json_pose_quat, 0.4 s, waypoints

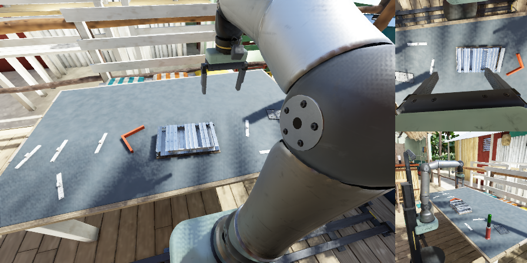R 427 -34 359, 0 1 -100, 1 100 1, 110. Base. Camera 9 134 630, 66 -14 -74, -20 -98 0
{"arm": {"position": [0.427, -0.034, 0.359], "rotation": [0.001, 0.004, 1.000, 0.004], "gripper": 0.110}, "base": [0.000, 0.000, 0.000]}

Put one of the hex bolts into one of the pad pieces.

{"arm": {"position": [0.473, -0.136, 0.271], "rotation": [0.000, 0.111, 0.994, 0.005]}}
